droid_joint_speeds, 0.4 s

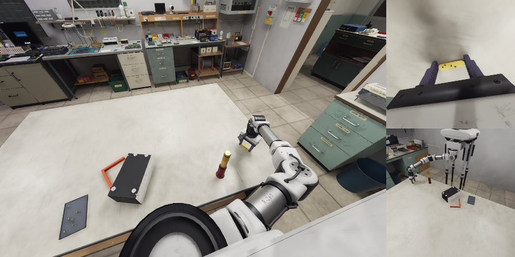R joints 84 80 -102 63 -94 75 -132, 627 -495 12, 0 0 -100, 92 39 0, 61. Torso joints 680. Base. Head -17 47. Camera 246 -23 712, 66 -20 -73, -29 -96 0

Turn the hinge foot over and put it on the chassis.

[0.02, 0.03, 0.01, 0.05, 0.01, 0.03, 0.02, 0.51, 0.000, 0.000, 0.000, 0.000, 0.00, 0.00]
